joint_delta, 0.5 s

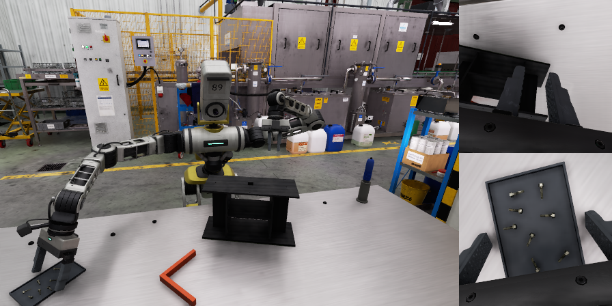R joints 96 56 -106 55 80 -63 -134, 586 -552 21, 33 -31 -89, -67 -74 0, 110. L joints 140 69 -88 132 122 -98 -131, 285 221 242, 32 -12 -94, 34 94 0, 26. Torso joints 231. Base. Camera 1197 -186 570, -92 21 -34, 22 97 1

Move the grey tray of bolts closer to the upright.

R491499501498499509502460 B500500500
